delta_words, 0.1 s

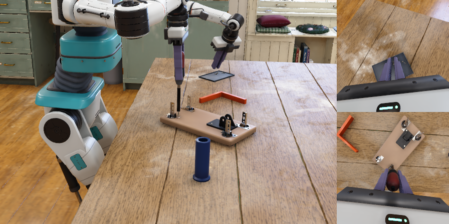R 43 440 1470, 5 100 -1, -18 0 -98, 33. L 229 573 2068, -24 87 44, 88 1 47, 11. Base. Camera 619, 0 36 93, 100 -1 0

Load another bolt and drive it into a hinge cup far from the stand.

R right 1 down 6 away 1 close 33 L right 0 B500500500
